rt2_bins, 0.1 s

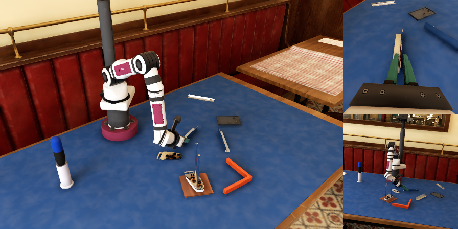R 312 -64 17, 33 75 -57, 88 -47 -11, 12. Camera 354 -1134 804, -8 85 -52, 100 9 0

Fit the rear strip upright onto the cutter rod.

0 128 128 128 128 128 128 244
